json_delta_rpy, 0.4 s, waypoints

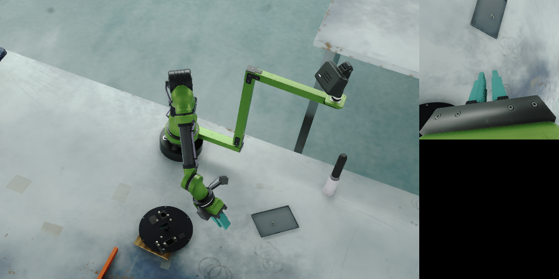R 326 293 856, -8 54 -84, 31 81 49, 16. Camera 1297 494 2383, -64 -19 -75, -37 92 9

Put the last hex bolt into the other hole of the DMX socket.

{"arm": {"position": {"x": -61.5, "y": 67.2, "z": -6.4}, "rotation": {"roll": -14.5, "pitch": -10.6, "yaw": 24.3}, "grip": 0.21}}
